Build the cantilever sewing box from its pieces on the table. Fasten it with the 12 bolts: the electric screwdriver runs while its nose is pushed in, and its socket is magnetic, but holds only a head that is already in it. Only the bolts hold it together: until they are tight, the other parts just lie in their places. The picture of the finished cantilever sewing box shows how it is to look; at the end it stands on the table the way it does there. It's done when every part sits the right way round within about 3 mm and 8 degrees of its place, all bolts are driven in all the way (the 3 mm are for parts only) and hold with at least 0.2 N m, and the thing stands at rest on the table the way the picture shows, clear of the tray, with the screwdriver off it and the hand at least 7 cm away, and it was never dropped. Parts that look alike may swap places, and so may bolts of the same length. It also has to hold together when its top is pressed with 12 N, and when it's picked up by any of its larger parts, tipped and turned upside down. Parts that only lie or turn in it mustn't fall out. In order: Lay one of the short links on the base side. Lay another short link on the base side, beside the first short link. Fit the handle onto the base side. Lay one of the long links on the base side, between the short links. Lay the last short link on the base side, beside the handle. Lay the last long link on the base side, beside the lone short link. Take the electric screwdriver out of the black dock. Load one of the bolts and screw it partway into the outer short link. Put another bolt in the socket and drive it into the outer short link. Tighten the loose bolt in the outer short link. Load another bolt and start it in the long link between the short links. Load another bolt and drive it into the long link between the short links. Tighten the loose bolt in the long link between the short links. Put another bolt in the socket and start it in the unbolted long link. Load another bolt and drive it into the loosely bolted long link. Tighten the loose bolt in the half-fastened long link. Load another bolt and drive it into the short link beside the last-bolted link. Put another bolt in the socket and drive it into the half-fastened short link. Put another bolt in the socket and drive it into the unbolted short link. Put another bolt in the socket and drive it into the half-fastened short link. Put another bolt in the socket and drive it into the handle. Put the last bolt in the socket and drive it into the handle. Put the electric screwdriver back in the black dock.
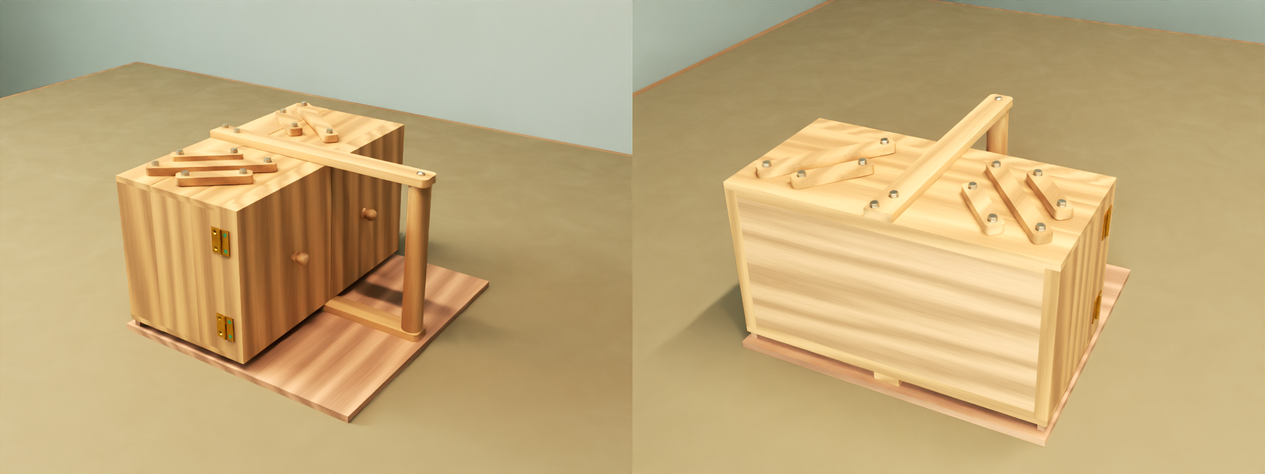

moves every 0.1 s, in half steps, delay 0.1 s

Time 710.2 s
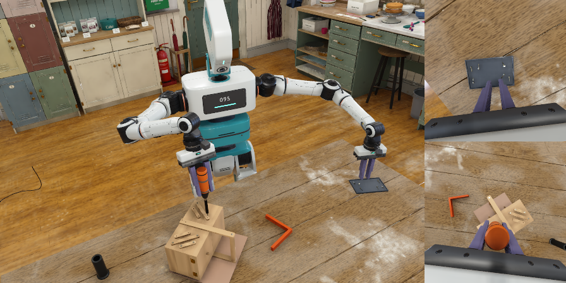C532 R480697478513596476411500454037e409656527 L663763561500600499401500489017e631675627

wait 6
L500500500
hold
hold
hold
hold
hold
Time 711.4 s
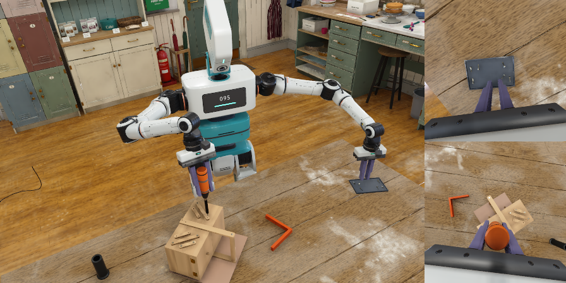C532 R481697478513596477411501454037e408656527 L663763561500600499401500490017e631675627

hold
hold
hold
hold
hold
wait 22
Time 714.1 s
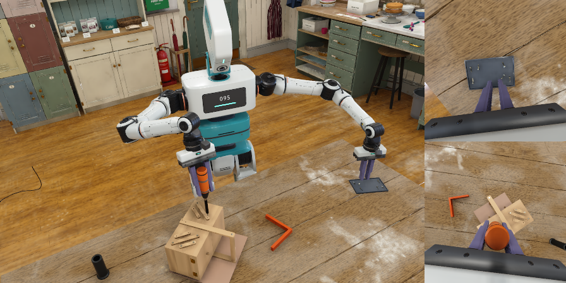C532 R480697478513596477411501454037e408656527 L663763561500600499401500490017e631675627

hold
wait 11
R497504503
R497510503
R497512500
R499508499
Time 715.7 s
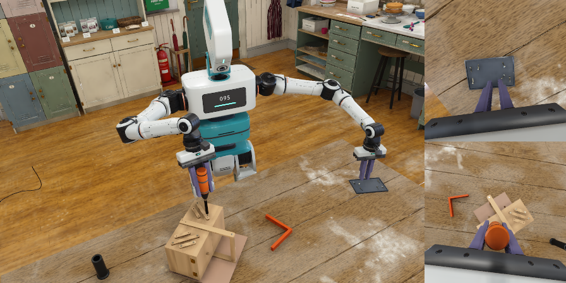C532 R480699478513596476411501454037e408657528 L663763561500600499401500490017e631675627

hold
R499502501
R499502501
R500502503
R501502501
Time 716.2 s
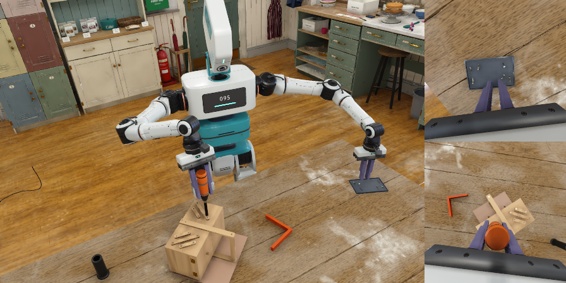C532 R480701478513596477411501454037e407658528 L663763561500600499401500490017e631675627

R500502500
R500500500
hold
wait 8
R500500500
hold
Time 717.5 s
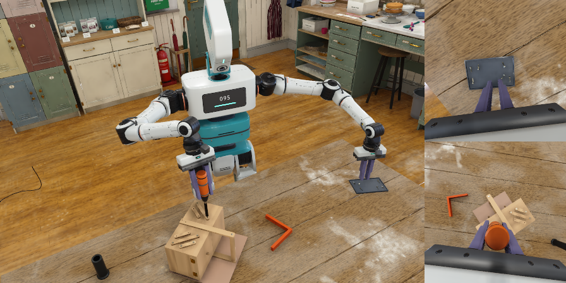C532 R480702478513596477411501454037e407658528 L663763561500600499401500490017e631675627

R500502500
hold
R500500500
R499500501
R499502501
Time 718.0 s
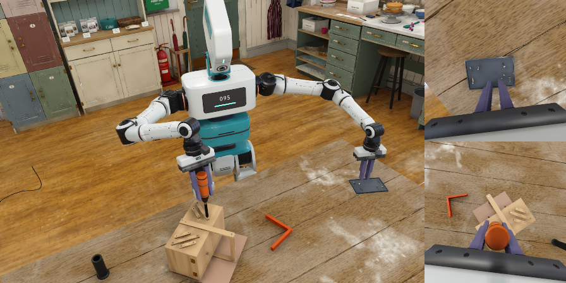C532 R480703478513596477411501454037e407658528 L663763561500600499401500490017e631675627

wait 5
R500500500
hold
hold
hold
R500502500
R500506500
R500508500
R500510500
R500510500
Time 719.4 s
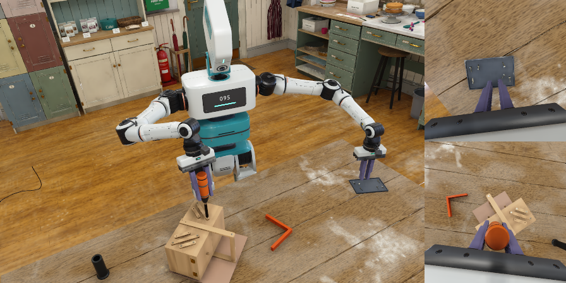C532 R480703478513596476411500454037e407659528 L663763561500600499401500490017e631675627

R500510500
R499510499
R499512499500500500500
hold
R500512500
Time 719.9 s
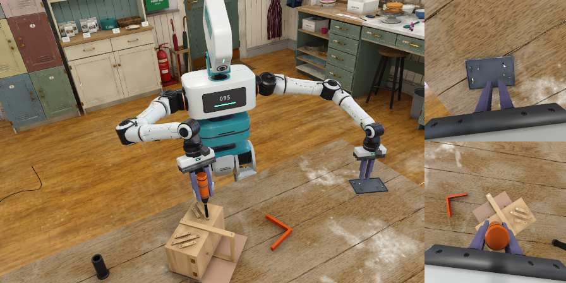C532 R480704478513596476411500454037e407659528 L663763561500600499401500490017e631675627

hold
R499512499
R499512499
R499514499
hold
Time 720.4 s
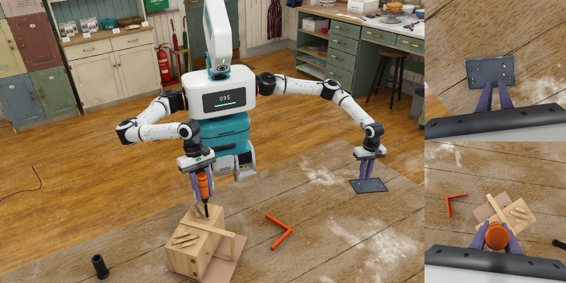C532 R480704478513596476411500454037e407659528 L663763561500600499401500490017e631675627

hold
hold
hold
R499514499
hold
